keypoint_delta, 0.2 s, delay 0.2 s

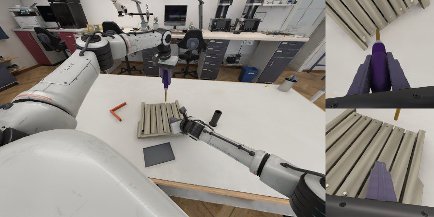R 56 503 454, -31 58 75, 92 0 38, 0. L 25 340 633, 9 97 21, -92 0 39, 30. Base. Head 38 42. Camera 1307, 0 67 74, 100 0 0

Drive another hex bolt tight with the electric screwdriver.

R501506499498504498506504501 L519498505510500497492500505 B500500500 E501500
